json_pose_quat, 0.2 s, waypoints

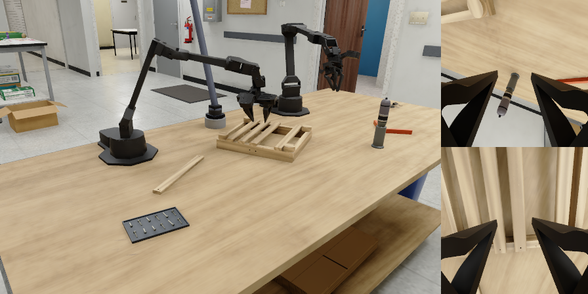R 321 -41 117, -3 21 -98, 92 38 5, 48. L 404 339 202, 41 -16 -90, -19 95 -25, 46. Camera 1199 -961 512, -71 59 -37, 64 77 0
{"right": {"position": [0.321, -0.041, 0.117], "rotation": [0.071, -0.553, -0.827, -0.077], "gripper": 0.048}, "left": {"position": [0.404, 0.339, 0.202], "rotation": [0.197, -0.122, 0.967, -0.106], "gripper": 0.046}}

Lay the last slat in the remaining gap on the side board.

{"right": {"position": [0.327, -0.083, 0.123], "rotation": [0.043, -0.556, -0.827, -0.068]}}
